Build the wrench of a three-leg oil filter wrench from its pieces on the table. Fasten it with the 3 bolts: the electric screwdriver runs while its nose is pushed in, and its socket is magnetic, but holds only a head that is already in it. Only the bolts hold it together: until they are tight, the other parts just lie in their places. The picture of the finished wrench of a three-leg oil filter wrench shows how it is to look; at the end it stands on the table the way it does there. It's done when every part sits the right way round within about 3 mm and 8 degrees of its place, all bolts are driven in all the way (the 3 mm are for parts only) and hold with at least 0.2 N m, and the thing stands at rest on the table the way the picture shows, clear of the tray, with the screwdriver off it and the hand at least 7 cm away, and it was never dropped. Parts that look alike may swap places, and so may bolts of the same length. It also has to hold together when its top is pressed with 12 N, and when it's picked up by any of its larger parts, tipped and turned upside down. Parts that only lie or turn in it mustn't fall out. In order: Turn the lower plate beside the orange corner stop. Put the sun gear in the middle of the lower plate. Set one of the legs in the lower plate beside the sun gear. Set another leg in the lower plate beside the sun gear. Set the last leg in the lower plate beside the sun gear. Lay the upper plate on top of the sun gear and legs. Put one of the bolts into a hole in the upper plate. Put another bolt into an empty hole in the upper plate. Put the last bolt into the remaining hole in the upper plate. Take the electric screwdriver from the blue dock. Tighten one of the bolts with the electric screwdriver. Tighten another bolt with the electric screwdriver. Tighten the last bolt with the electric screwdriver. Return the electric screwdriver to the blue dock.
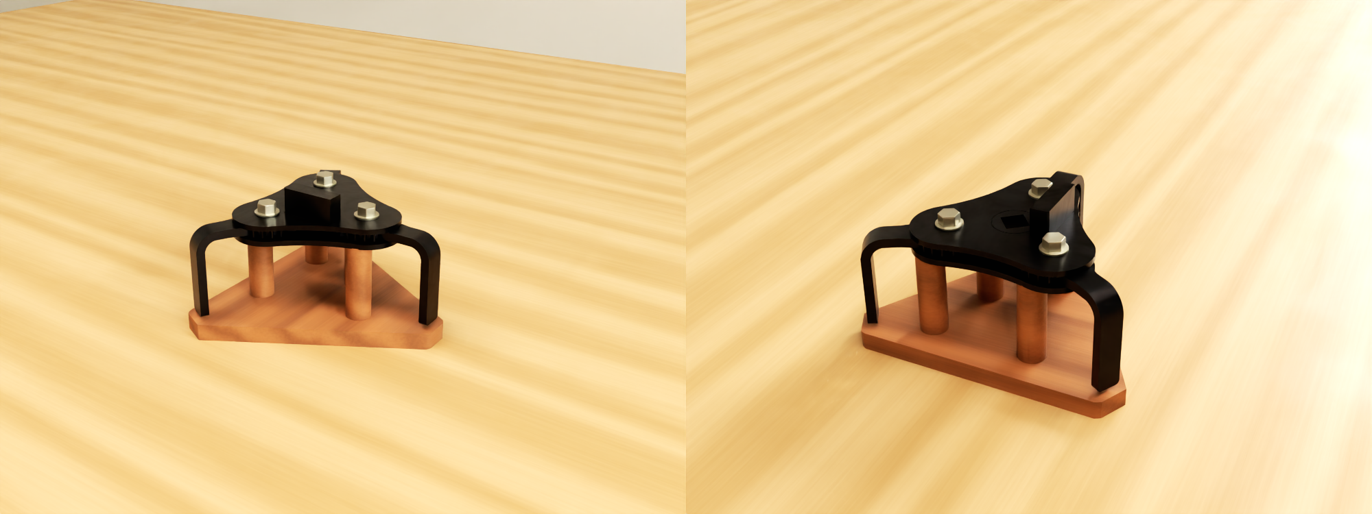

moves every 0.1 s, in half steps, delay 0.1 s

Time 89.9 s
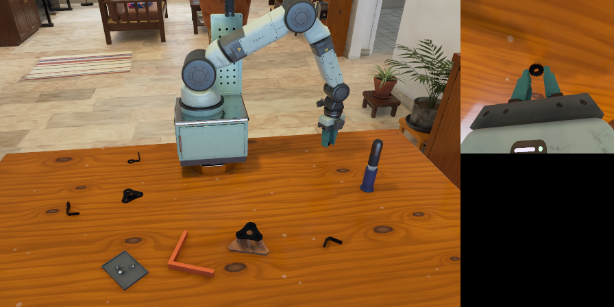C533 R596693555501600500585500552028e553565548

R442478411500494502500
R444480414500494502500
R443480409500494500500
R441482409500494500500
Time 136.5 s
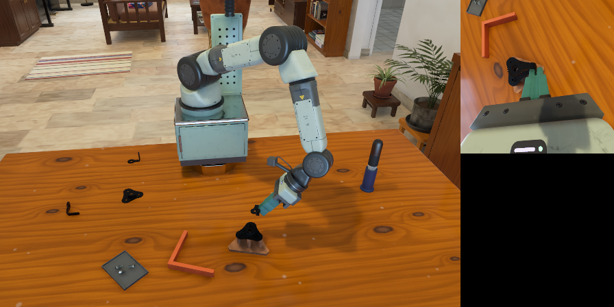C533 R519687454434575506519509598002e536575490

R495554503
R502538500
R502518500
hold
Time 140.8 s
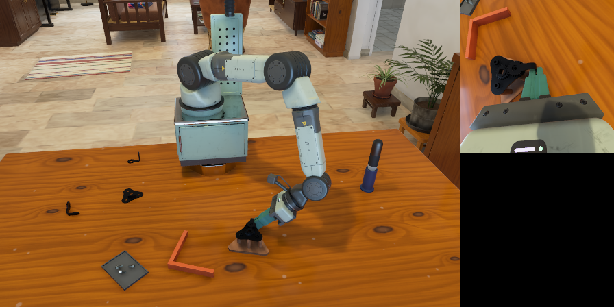C533 R517700454430570510522508597002e539589487

R495502505508488500500
R499500504507498497500
R502500502507506497500
hold
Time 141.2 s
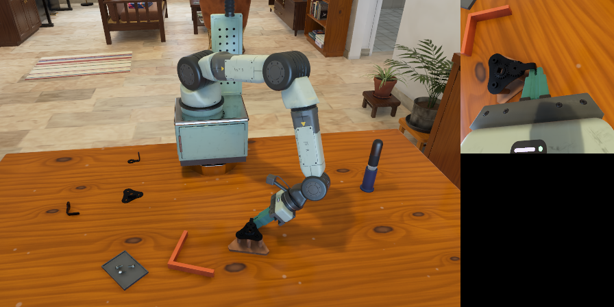C533 R517700455430570511517503598002e538589486

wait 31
R500502500500500500514
R500502500500500500510
hold
hold
hold
hold
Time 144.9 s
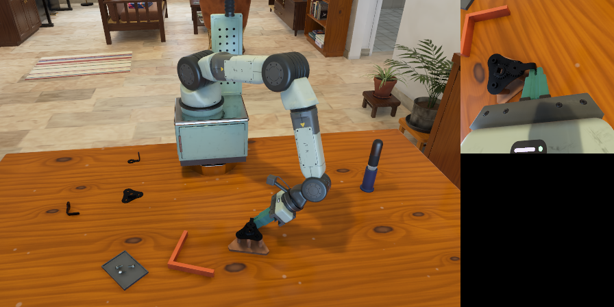C533 R517700455430570512519502598002e537590485

hold
hold
R502496498
R511486496
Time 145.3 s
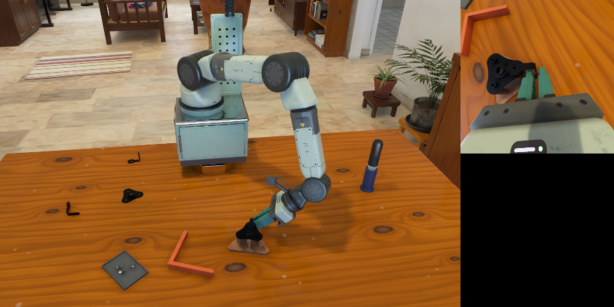C533 R517700455430570512519501598012e537590485

R520476494
R530468494
R532466493
R528472494
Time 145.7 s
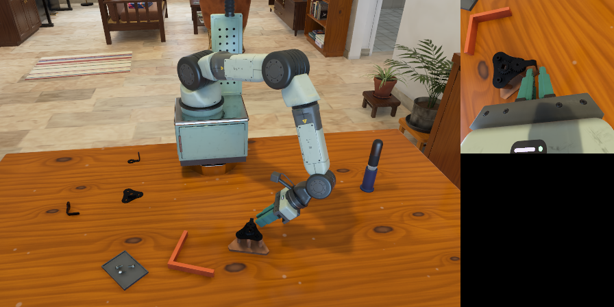C533 R521696454430570512519501598012e537587486

R519482496
R511490498
hold
hold
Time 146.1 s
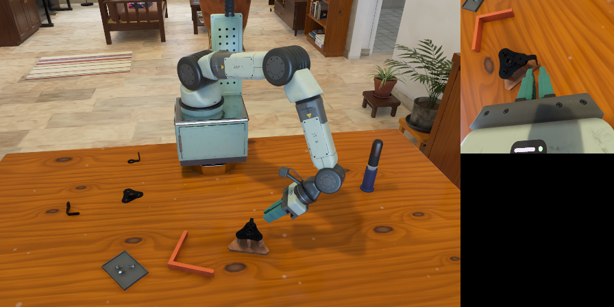C533 R525692453430570512519501598012e538586487

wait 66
R500496502500500500528
R497480503
R491458504500500498500
R479432503501500496500
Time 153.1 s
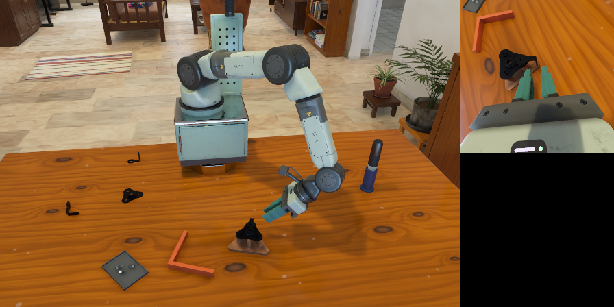C533 R525690454430570512519502598027e537584488

R462414504501500494500
R445410506504498493500
R430416509504498493500
R426432508504498491500
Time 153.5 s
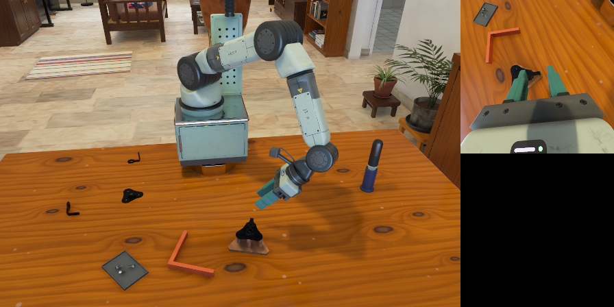C533 R518674454433573512518500598040e530567490

R421444507505498489500
R412452509507498487500
R406460510507498487500
R403472511505498487500
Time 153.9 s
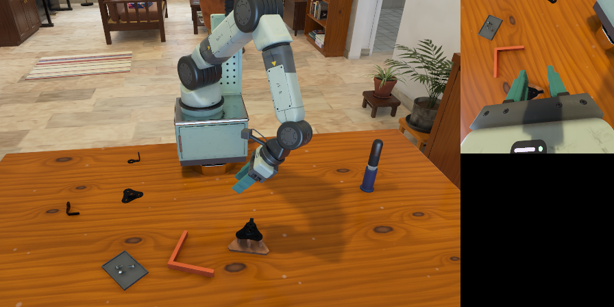C533 R501661456439578514516495599040e516551493

R401482513505496485500
R396486514505496485500
R397488512505496485500
R395492513505498485500
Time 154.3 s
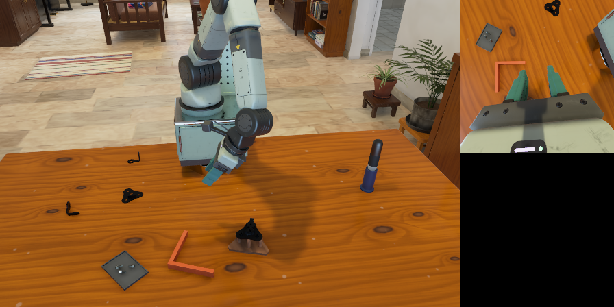C533 R480656459447584516512489599040e500541496

R394496517505498485500
R398496514503496486500
R398494508503496486500
R396496507505496485500
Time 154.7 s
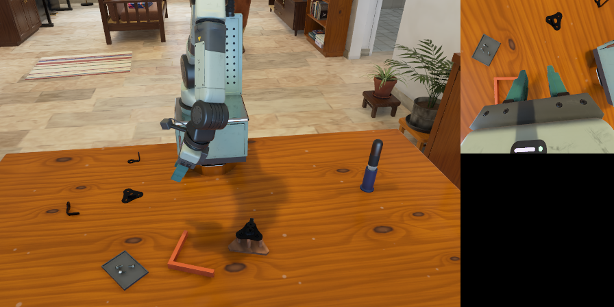C533 R460655461456588518510484598040e486536497

R395500511505496485500
R395502513504496484500
R398502516504496484500
R400502516503496486500
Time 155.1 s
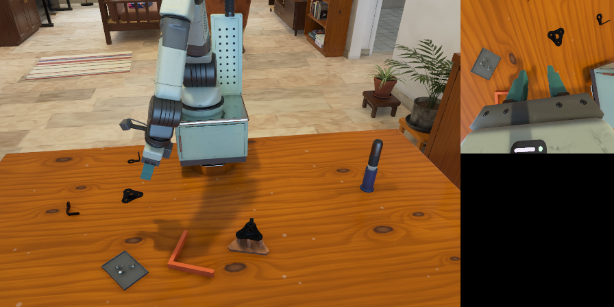C533 R436655464467592520504480598040e470535497

R398502518503496486500
R398504514503496486500
R395510511504494484500
R393516513504494484500
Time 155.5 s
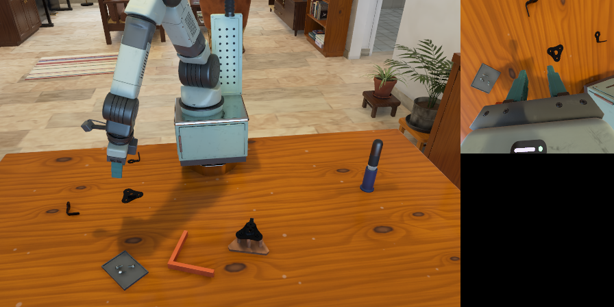C533 R414656467476595522499477597040e455537498

R395520513504496484500e421536495
R401526513503496486500
R403536511501496486500
R408550510501496488500
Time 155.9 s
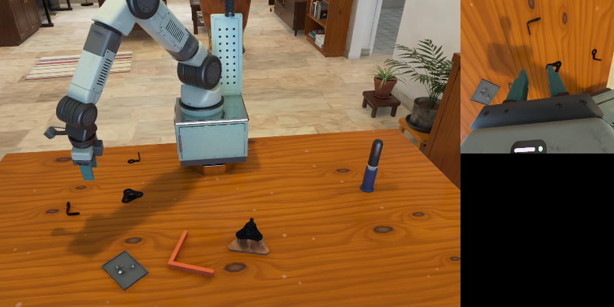C533 R392660470487596524493475597040e438544498

R418564508503496488500
R436582504502498492500
R452594502499498494500
R467598501
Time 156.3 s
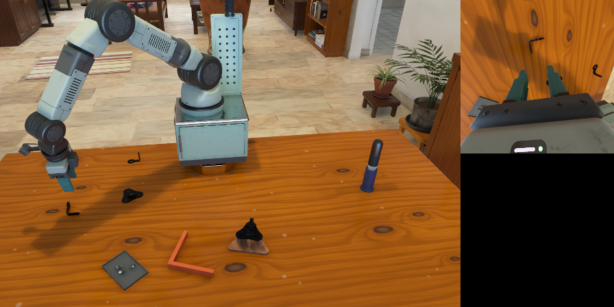C533 R375673471495597525489474596040e421558496

R476594505500498498500
R488572506
R498550508500500500500
R501524504
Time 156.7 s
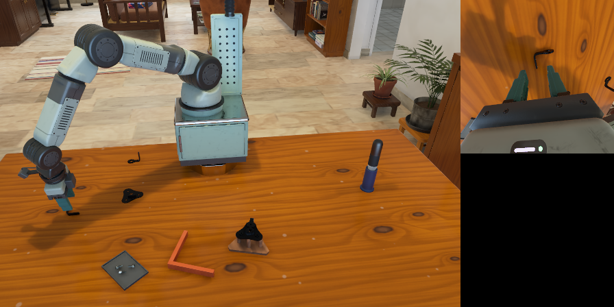C533 R370692472497597525487474596040e412573492

hold
hold
hold
hold
hold
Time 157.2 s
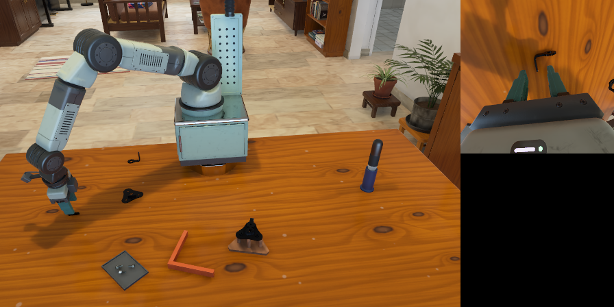C533 R370695473496597525487475596040e412575492

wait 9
R500502500500500500472
R503514503
R507530504500502500500
R507538506
R503536507
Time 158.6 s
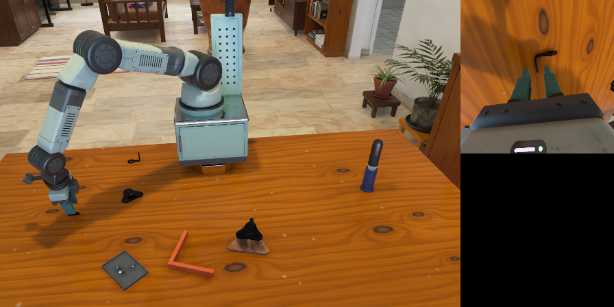C533 R371698473497597525487475596022e411577491

R498528508
R498522508
R497514505
hold
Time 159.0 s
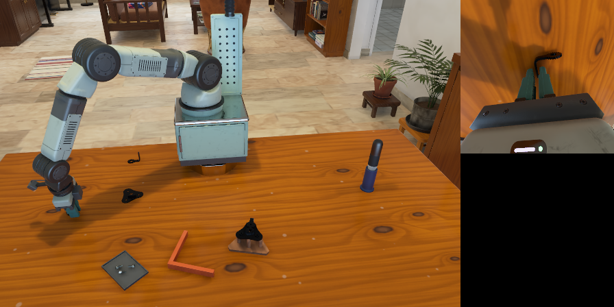C533 R371704475497597525488475596012e410581490

hold
R500500500500500500488
hold
hold
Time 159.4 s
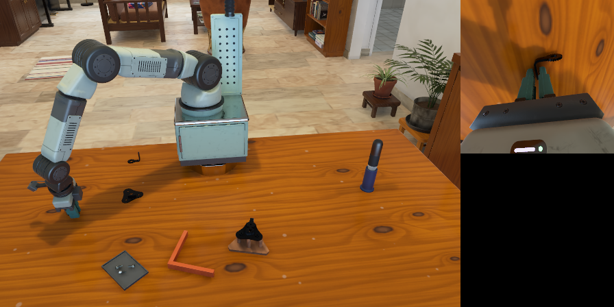C533 R371705475497597525488475596010e410582490

hold
hold
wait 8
R502492500
R502474498
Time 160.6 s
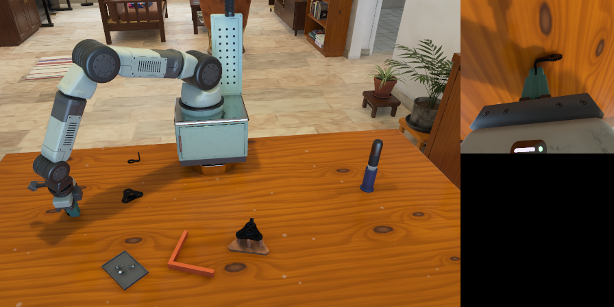C533 R371705475497597525488475596003e410582490

R511458496
R533448491
R562456487
R586466480e559450476
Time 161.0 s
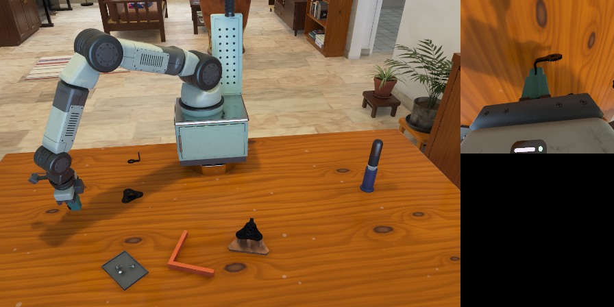C533 R376696474496597525488475596003e413575491

R600480475
R605488472500498500500
R605494470
R605502472
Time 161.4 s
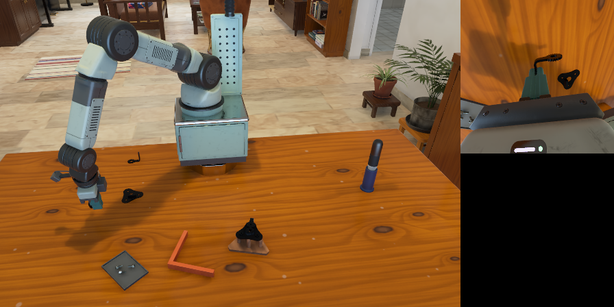C533 R397692469496597525487475596003e425566486

R603508472
R605512472
R603516472
R603524472500498498500
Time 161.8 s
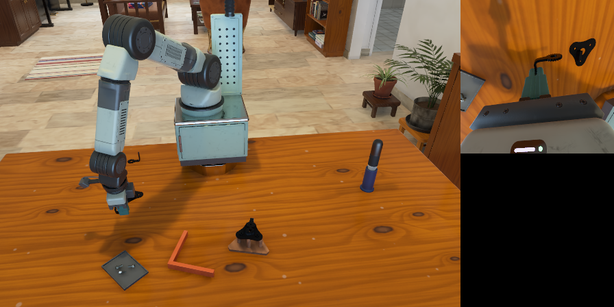C533 R419694463496597525487475596003e437563479

R591530477
R574532480
R546530486
R523530491
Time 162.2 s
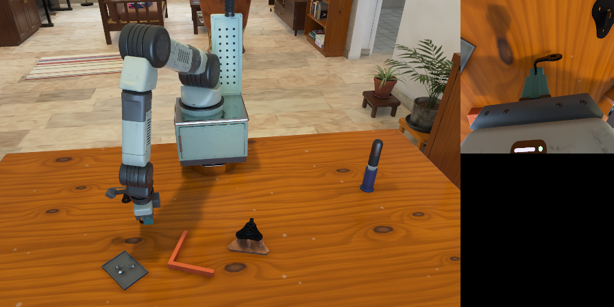C533 R436700458496597525486475596003e448567473

R507526497
R500518500
R498508500500500502514
R498502500500500502510
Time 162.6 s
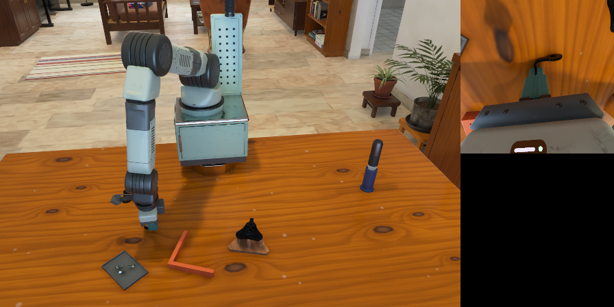C533 R438705458497597525486475596003e449571470

R500500500500500500500
hold
hold
hold
R498500500500502490500
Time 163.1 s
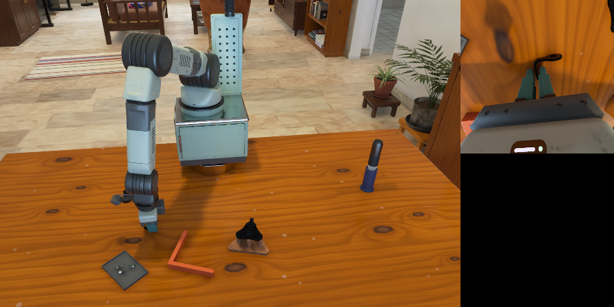C533 R438705458496597525486475596013e450572470

R498496500503508468500e414510528
R496492499506516446500
R497488497510520426500
R497488497510522418500
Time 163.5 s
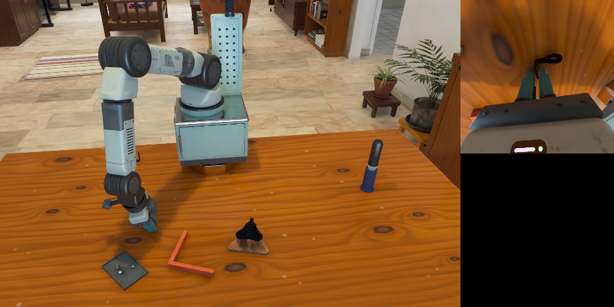C533 R437704457524593527487475596013e434574475

R498490498510520426500
R498494500509514443487
R500498500505506468500
hold
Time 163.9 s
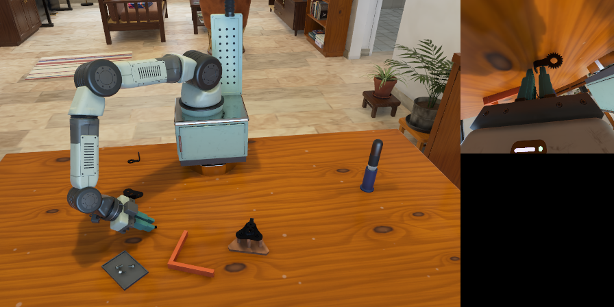C533 R437702457566570528486474596011e410593486

hold
hold
hold
hold
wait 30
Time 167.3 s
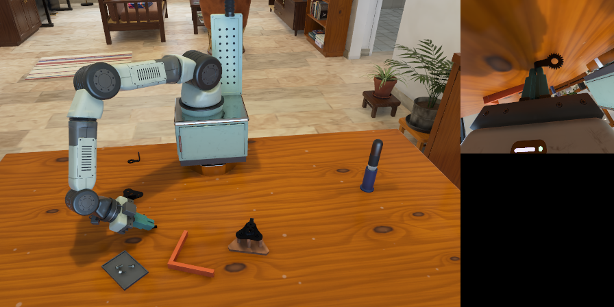C533 R437702457567569528486474596003e408595487

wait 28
R500498500
R500482500
R504464499498500500500
R524448495490492500500
R546444488482484500500
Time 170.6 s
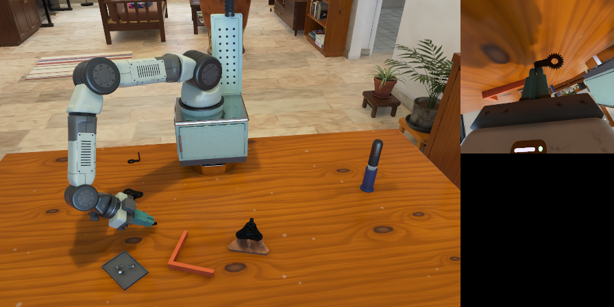C533 R437697457567569527486476596003e408592488

R572450481473476500500
R587462477466470498500
R596472474462468504500
R598476475463470510500
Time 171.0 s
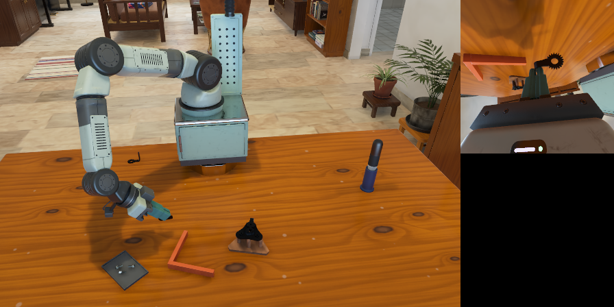C533 R451689453563574525471493595003e413580488

R598478473464472516500
R594480472462474522500
R599482469461474528500
R597486471463478535500
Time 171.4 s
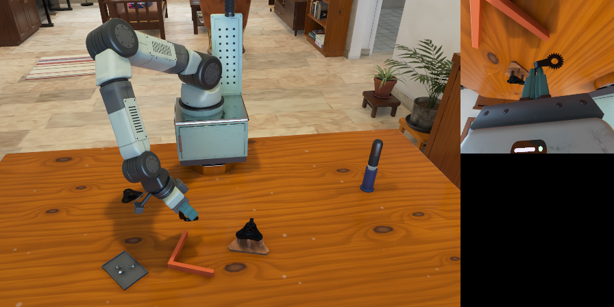C533 R474684447547587513448515584003e425568484

R590492473467482538500
R583496476468486540500
R570500479471490537500e676456492
R561500483474492533500
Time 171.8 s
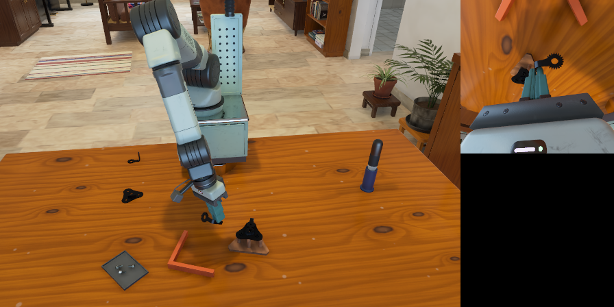C533 R490682442524597498435518574003e455555479

R550502487478494532500e666482517
R548500486480496532500
R548502486480496532500
R544504487481498531500
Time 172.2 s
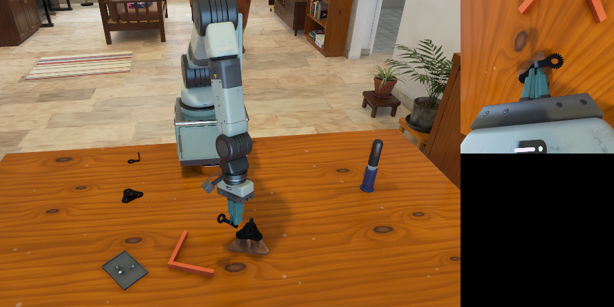C533 R503683439499598480427513567003e491551482

R546506488480498532500e663536561
R543504489480500532500
R550508489478500536500e649564576
R557514484471500545500e656594592
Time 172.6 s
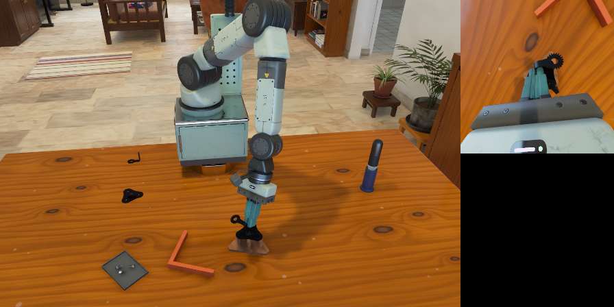C533 R513684436478592467424505565003e523557493

R561520483468500550500
R554534489472500541500
R533550497484500525500
R515556499493500511500
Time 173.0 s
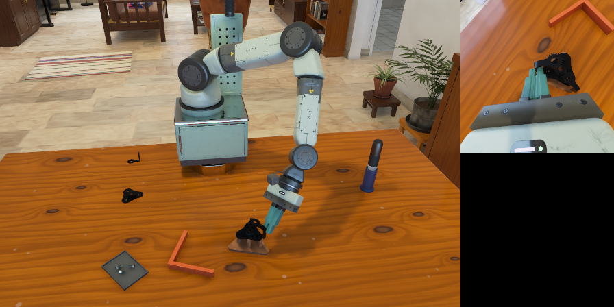C533 R524689433453573450424495565003e551578511

R502548498
R498528498
R498510500500500500500
hold
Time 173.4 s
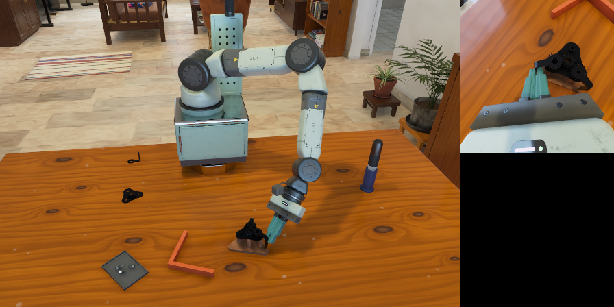C533 R525697433451571449424494565003e556590512

hold
R500500500
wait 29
R500504500502498502500
R500512500506496508500
R500516500506496510500
R498510500
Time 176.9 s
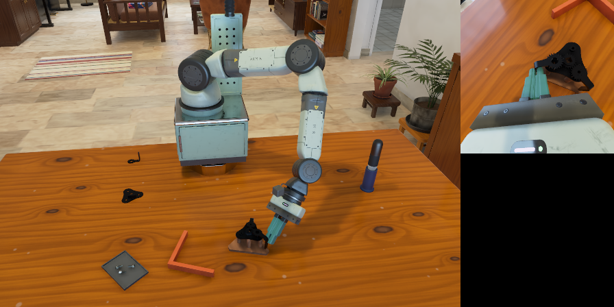C533 R525698433450571450423491564003e555591511

R500506500
R500502502
R500502502499498496500
R502500500495492493500
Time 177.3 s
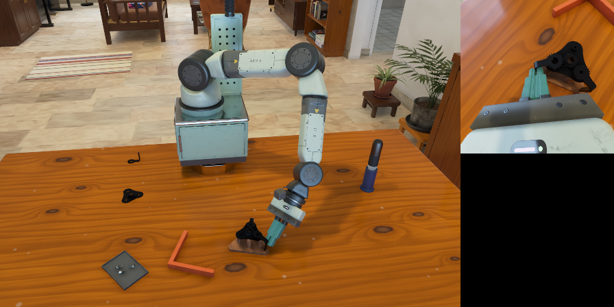C533 R525700433449570450423489563003e556593510

R502500498494496492500
R501500496493510494500
R501502494495514495500
R503502497495502495500
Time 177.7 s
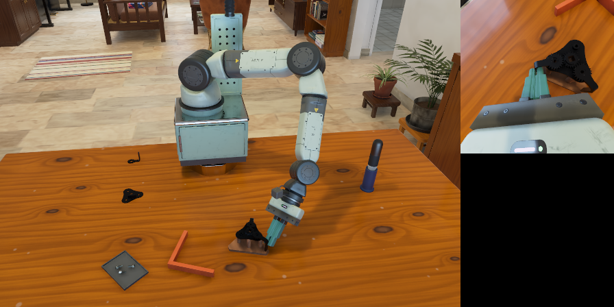C533 R525700433452571448423495563003e557593513

R502502500497494495500
hold
hold
hold
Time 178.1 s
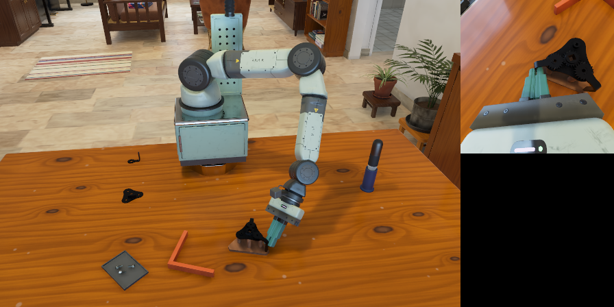C533 R525700432454571446423498563003e557594514

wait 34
R500502500500500500514
R500502500500500500510
hold
hold
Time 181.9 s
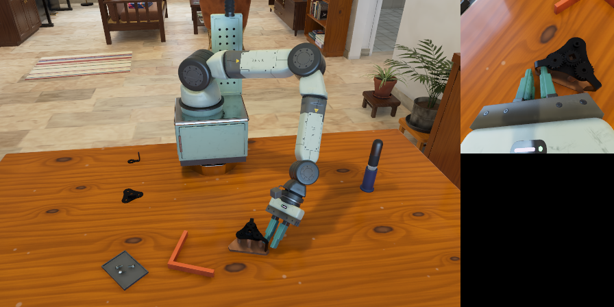C533 R526700433454571446423498563017e558594514

R500498500
R505490507
R509482516
R517472524
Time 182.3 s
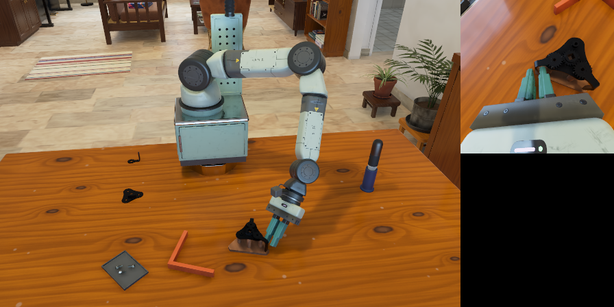C533 R526699433454571446423498563013e558593514

R525466526
R521472523
R516478518
R508488510
